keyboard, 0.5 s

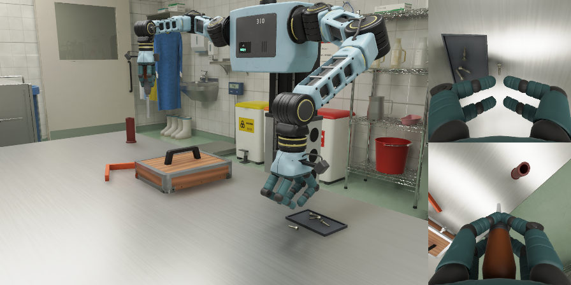R -279 97 1584, 0 100 0, 10 0 100, 0, tips 20 -3 130, 19 7 130, -19 5 130, -19 -7 130. L 164 322 775, 0 100 0, -81 0 -59, 10, tips 19 13 109, 19 -13 109, -19 -13 109, -19 13 109. Base. Camera 366, 0 22 98, 100 1 0

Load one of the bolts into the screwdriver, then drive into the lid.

L> a2 f20 w4 q1
